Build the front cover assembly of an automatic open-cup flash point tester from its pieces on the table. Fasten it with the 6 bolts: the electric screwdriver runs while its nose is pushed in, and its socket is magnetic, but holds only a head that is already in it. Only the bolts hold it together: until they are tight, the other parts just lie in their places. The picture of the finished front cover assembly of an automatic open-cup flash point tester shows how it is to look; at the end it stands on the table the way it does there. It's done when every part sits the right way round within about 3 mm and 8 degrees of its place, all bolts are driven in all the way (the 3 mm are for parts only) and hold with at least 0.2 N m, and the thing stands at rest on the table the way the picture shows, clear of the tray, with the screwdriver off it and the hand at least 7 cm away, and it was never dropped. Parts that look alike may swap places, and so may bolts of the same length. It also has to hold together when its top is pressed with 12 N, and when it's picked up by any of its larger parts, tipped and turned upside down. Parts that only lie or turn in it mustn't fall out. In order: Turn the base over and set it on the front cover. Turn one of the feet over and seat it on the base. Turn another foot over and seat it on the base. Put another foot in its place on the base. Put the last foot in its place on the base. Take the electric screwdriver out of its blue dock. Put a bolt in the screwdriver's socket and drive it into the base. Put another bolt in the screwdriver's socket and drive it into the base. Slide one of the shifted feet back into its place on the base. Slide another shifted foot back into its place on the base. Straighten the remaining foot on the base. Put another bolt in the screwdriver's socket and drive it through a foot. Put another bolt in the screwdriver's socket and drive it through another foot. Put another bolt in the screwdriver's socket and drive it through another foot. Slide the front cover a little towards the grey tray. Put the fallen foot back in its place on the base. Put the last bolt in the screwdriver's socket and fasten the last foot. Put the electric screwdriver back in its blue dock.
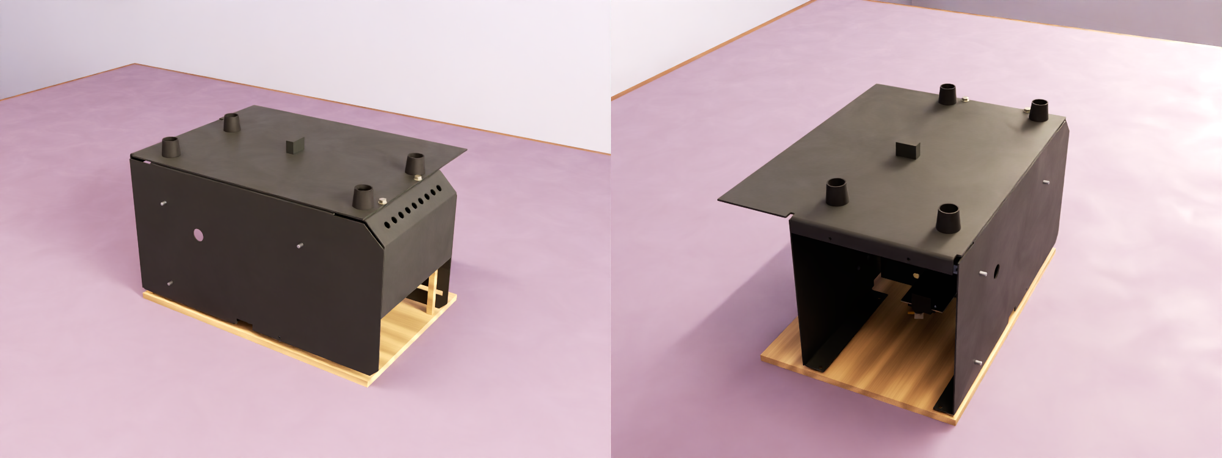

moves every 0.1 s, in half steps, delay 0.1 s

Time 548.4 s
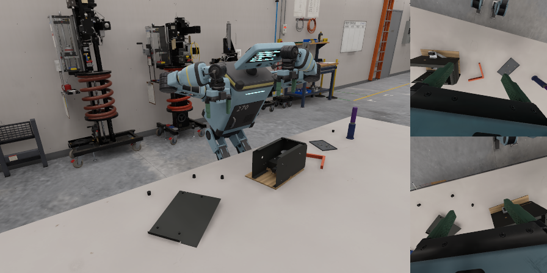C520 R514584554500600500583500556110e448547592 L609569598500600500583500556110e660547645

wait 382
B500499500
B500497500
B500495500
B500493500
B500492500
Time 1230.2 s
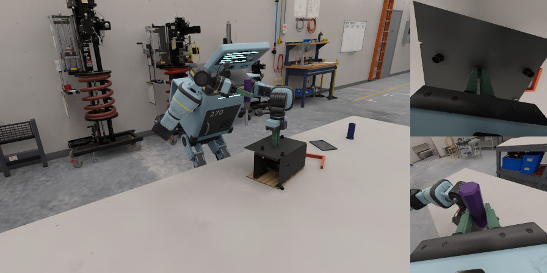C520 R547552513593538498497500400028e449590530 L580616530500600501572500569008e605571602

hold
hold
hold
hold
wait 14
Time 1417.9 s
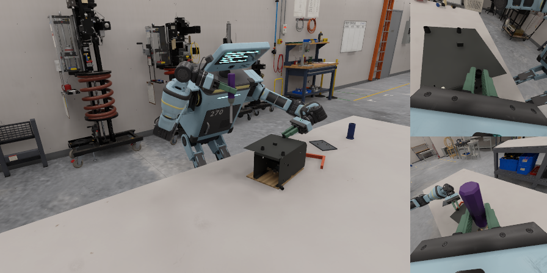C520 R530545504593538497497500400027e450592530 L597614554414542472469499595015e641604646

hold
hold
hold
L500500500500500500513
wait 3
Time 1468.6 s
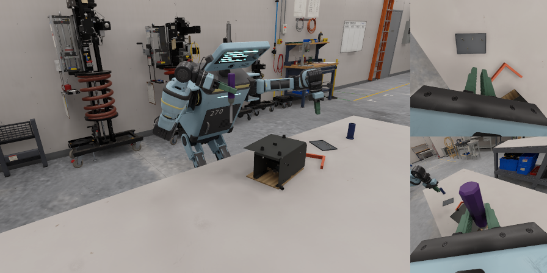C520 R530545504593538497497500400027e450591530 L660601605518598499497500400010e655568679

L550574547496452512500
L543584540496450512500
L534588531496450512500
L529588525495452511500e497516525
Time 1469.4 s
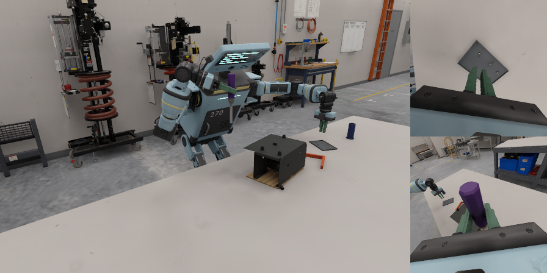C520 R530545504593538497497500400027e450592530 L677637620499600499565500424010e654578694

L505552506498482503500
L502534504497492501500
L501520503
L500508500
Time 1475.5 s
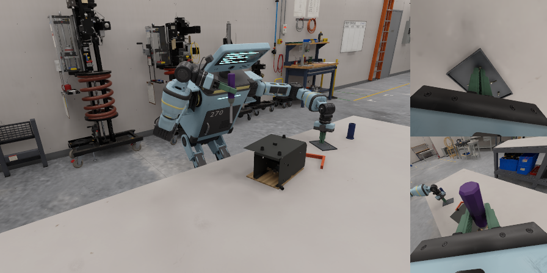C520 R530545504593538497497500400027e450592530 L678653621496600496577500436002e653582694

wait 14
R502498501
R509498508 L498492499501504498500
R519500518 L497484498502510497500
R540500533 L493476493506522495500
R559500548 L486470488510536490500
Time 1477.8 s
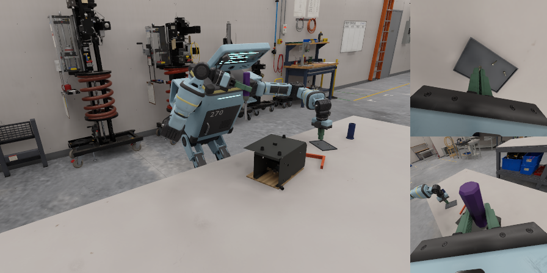C520 R549546519592538497496500400027e459592528 L673645616510599505543500410002e654581690

R580506567 L475472473505556479500
R575506567 L475474473503556478500
R574504568 L476472471500556478500
R576502570 L476474471498556479500
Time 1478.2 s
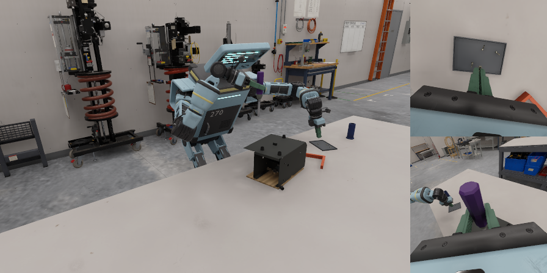C520 R566548534593538497496500400027e472592528 L668639611527596500501500400002e654580688

R580502570 L476474468495558479500e501488506
R583502570 L475474466495558479500
R580504567 L473474465492556480500
R578504566 L471474465488556482500
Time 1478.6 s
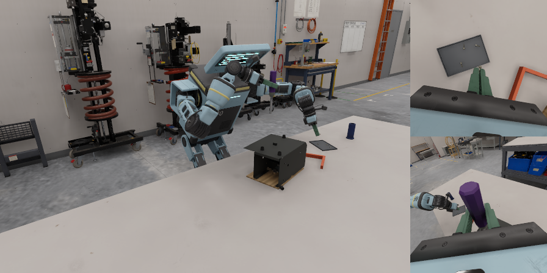C520 R584548549593538497497500400027e488589530 L663633603538591482458500409002e655578689

R579510565 L468476466487556484500
R579512565 L468474466484556484500
R574516558 L468474466483558486500
R563522549 L465474466482558487500
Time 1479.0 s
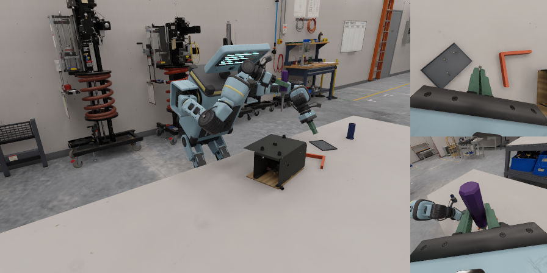C520 R601551563593538497497500400027e504587536 L656628596537583457424499435002e654578694

R545528534 L463474465481556489500e492490529
R526528518e516522519 L461474465480556491500
R509522508 L461474465479558495500
R501518503 L460476467480558498500
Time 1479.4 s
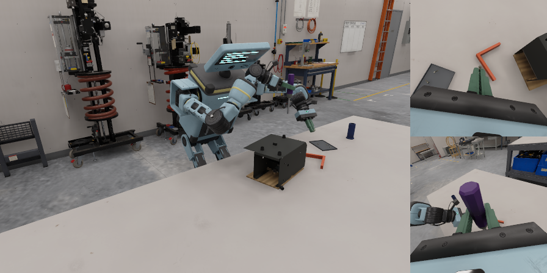C520 R610557570593538497497500400027e512588541 L647622588519572433404500473002e652576700

R499504502 L461472468480554498500
L463474472480550501500
L465476476482548502500
L466476479483546503500
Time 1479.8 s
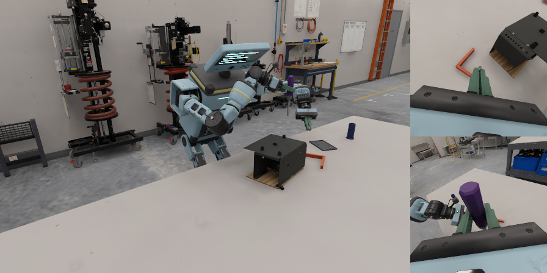C520 R610558570593538497496500400027e512590541 L639616582489561421401499513002e652576702

L466478479482546505500
L463478479481546506500
L462476481483548507500e505536465
L459474482483554510500
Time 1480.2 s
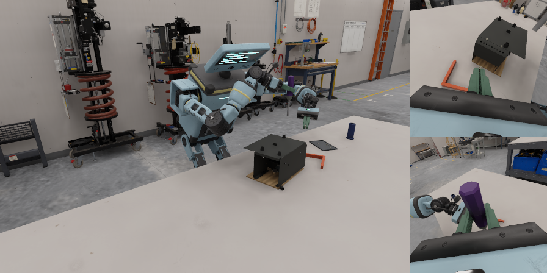C520 R610558570593538497497500400027e512590541 L632611577460550423411499545002e653578698

L455474481484558513500
L455470481483558515500
L455474484484558516500
L456474486486558520500
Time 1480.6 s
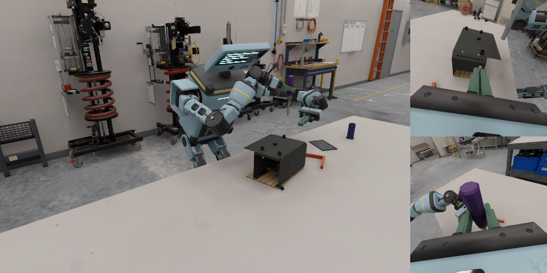C520 R610558570593538497496500400027e512590541 L623605573426535442438499578002e654587684

L455474488489556519500
L454476490492554519500
L452480491495550518500
L456488496496538512500
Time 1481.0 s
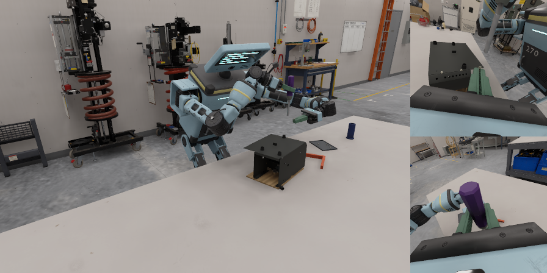C520 R610558570593538497496500400027e512590541 L613600571405519476475500597002e651594662

L461492500499524509500e486500456
L471496499499512504500
L481500499
L490502500
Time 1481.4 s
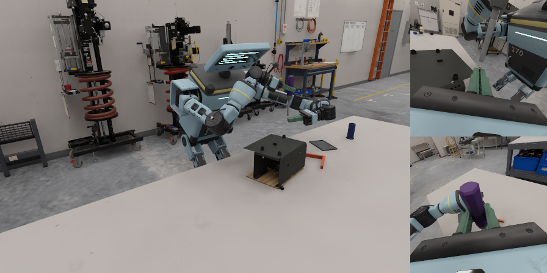C520 R610558570593538497497500400027e512590541 L606598570401513491491500600002e647595651

L497500501
hold
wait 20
R499502502
R499506502
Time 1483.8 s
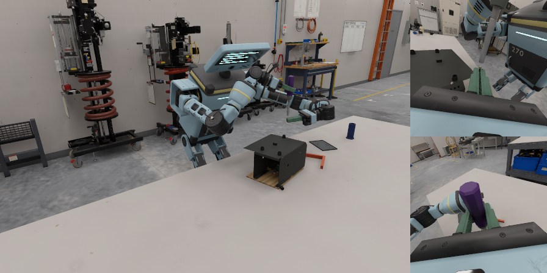C520 R610558570593538497497500400027e512590541 L605598570401513491491500600002e647595652

R500508500
R500506500
R499504502
R499504502
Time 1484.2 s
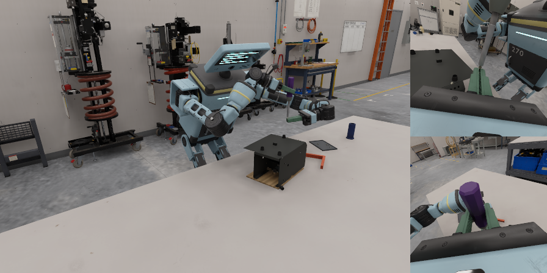C520 R610560570593538497497500400027e511592542 L605598570401513491491500600002e647595652

R500504500
R500504500
hold
R499504502
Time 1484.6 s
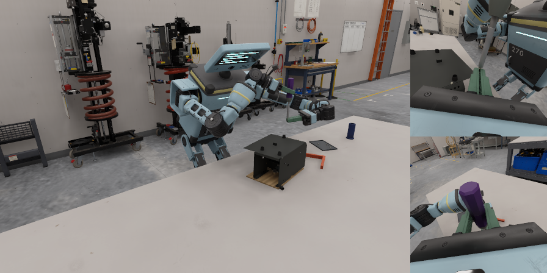C520 R610561570593538497497500400027e511592542 L605598570401514491491500600002e647595652

hold
R500498500
hold
hold
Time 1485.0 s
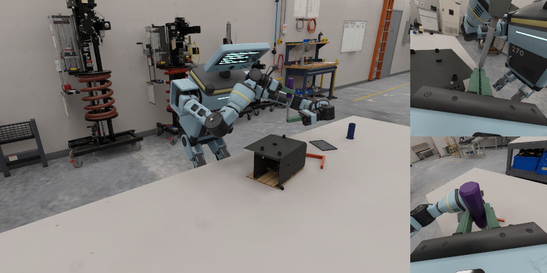C520 R610561570593538497497500400027e511593542 L605598570401514491491500600002e647595652

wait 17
R499500502
R497502501
R498502499
R499502497
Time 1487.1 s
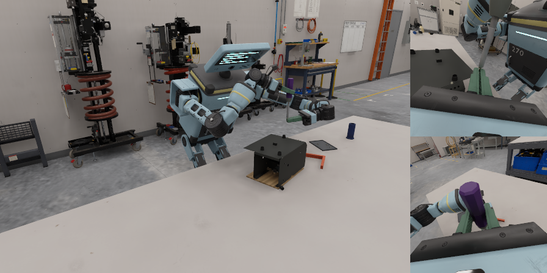C520 R610561570593537497497500400027e511593542 L605598570401514491491500600002e647595652

hold
R501500498
hold
R503502499
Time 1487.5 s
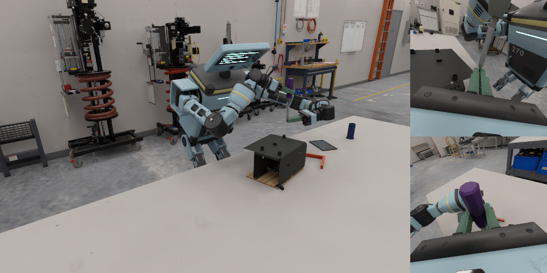C520 R610561570593538497497500400027e511593541 L605598570401514491491500600002e647595652

R503500502
R501500503
R499500504
R498500503
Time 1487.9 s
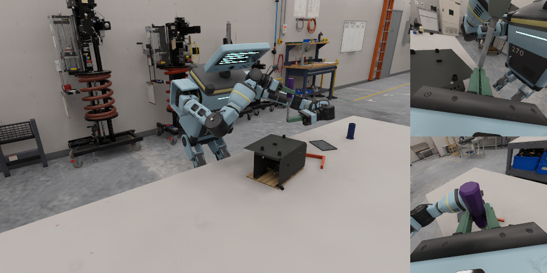C520 R610561570593538497496500400027e511592542 L605598570401514491491500600002e647595652

R496500502
R496500499
R497500498
R499502497
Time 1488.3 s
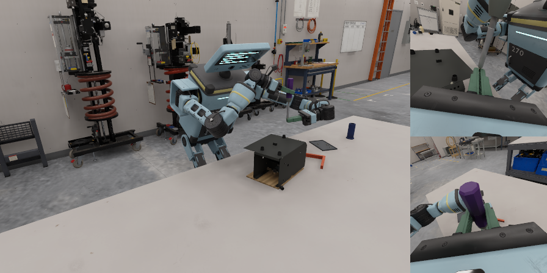C520 R610561570593537497497500400027e511593541 L605598570401514491491500600002e647595652

R502502497
hold
R502500501
R502500504
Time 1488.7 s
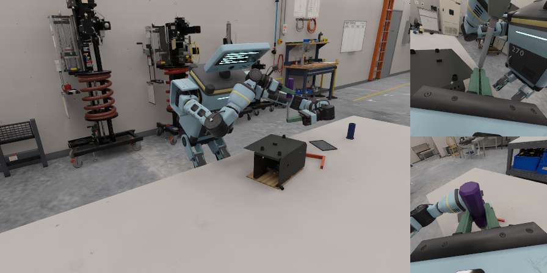C520 R610561570593537497497500400027e511593541 L605599570401514491491500600002e647595652

R501500503
hold
R498500499
hold
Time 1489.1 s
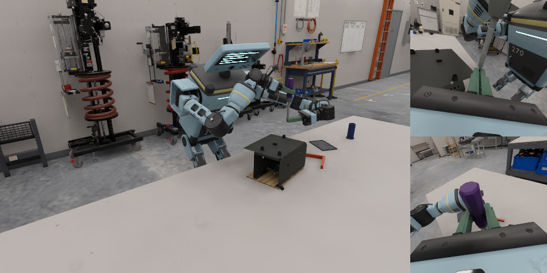C520 R610561570593538497497500400027e511593542 L605598570401514491491500600002e647595652

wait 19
R502504501
R502508501
R502510501
R502510501
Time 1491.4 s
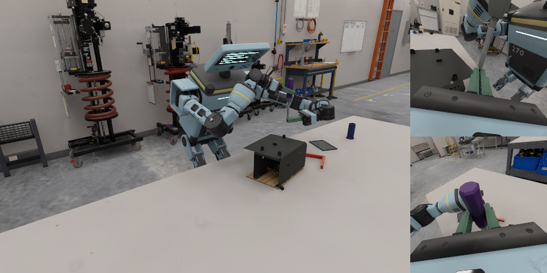C520 R610562570593538497497500400027e511593542 L605599570401514491491500600002e647595652

R502510501
R502512501
hold
hold
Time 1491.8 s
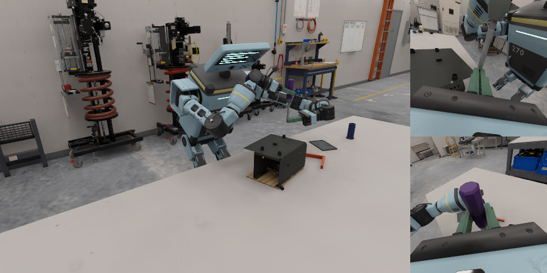C520 R610563570593537497497500400027e511594542 L605599570401514491491500600002e647595652

R502506501
hold
hold
R502504501
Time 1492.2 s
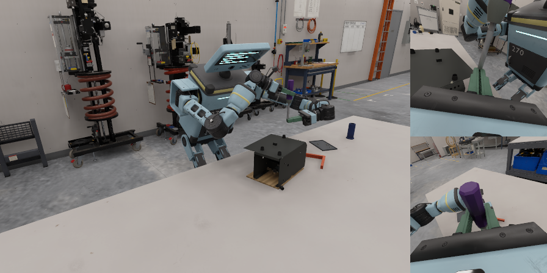C520 R610563570593537497497500400027e511594542 L605599570401514491491500600002e647595652

R500500500
R500496500
R500498500
R500500500
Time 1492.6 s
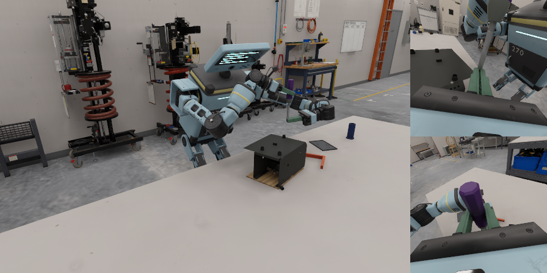C520 R610562570593538497497500400027e511593542 L605598570401514491491500600002e647595652

hold
hold
hold
hold
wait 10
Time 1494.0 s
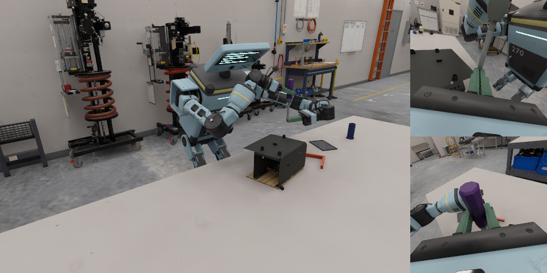C520 R610562570593538497497500400027e511593542 L605598570401514491491500600001e647595652

hold
hold
hold
L500500500500500500514
L500500500500500500513
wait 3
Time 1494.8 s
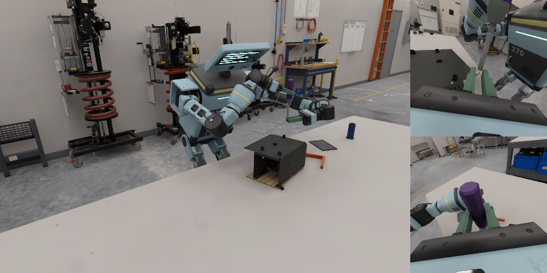C520 R610563570593538497497500400027e511594542 L605598570401514491491500600014e647595652

hold
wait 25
R492498497
R484500491
R476504481
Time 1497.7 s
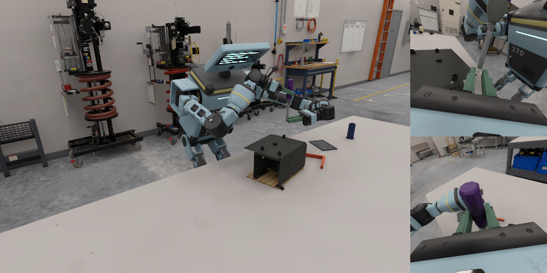C520 R609562570593538497497500400027e510594541 L605598570401514491491500600014e647595652

R474510467
R476518457
R482526449
R487530452
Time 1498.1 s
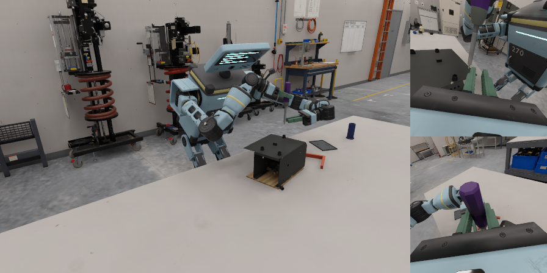C520 R604566562593538497497500400027e504597539 L605598570401514491491500600014e647595652

R490534462
R494532474
R497530486
R499522494
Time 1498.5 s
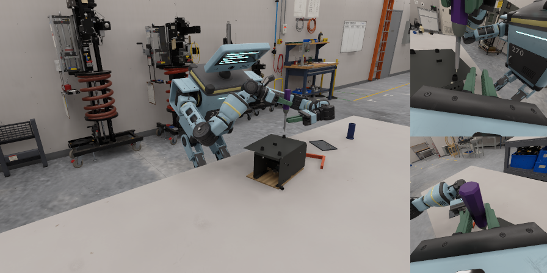C520 R602573554593538497497500400027e497602537 L605598570401514491491500600014e647595652

R499512497
hold
hold
hold
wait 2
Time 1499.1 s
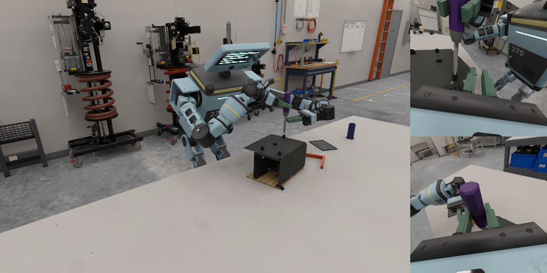C520 R602575554593538497497500400027e495604538 L605598570401514491491500600014e647595652

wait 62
R499502502
R499504502
R500506500
R500508500
R500508500
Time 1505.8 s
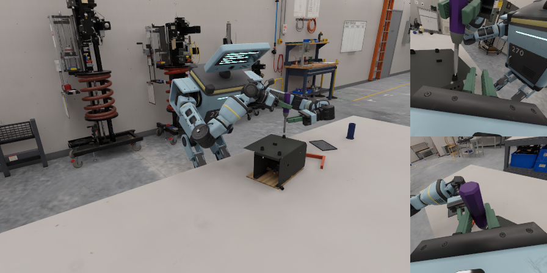C520 R602576554593538497497500400027e495605538 L605598570401514491491500600014e647595652

R500506500
R500506500
R500506500
hold
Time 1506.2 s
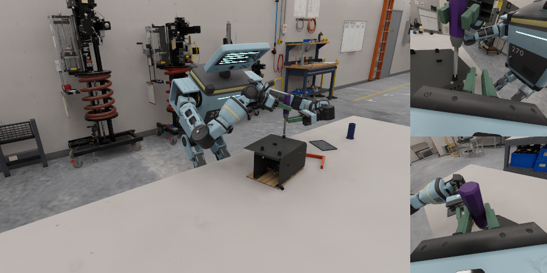C520 R602578554593538497497500400027e494606538 L605598570401514491491500600014e647595652

R500502500
R502504501
hold
R500502500
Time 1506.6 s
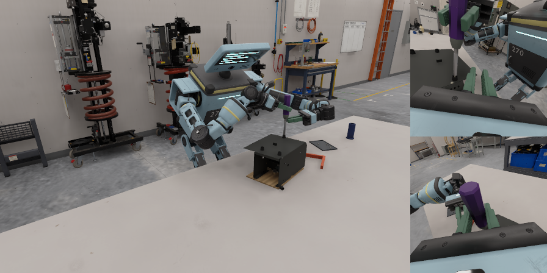C520 R602579554593538497497500400027e494606538 L605598570401514491491500600014e647595652

R498502499
R498504499
R497504501
R499504502
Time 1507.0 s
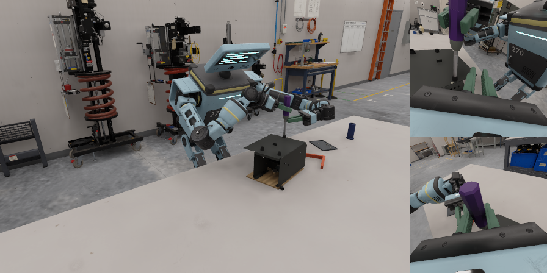C520 R603580554593538497497500400027e494607538 L605598570401514491491500600014e647595652

R500504500
R500504500
R500498500
hold
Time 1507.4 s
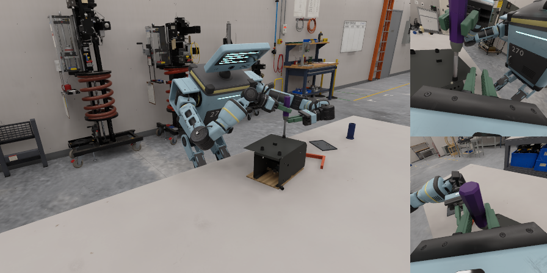C520 R602580554593537497497500400027e493608539 L605598570401514491491500600014e647595652

hold
hold
hold
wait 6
R497502501
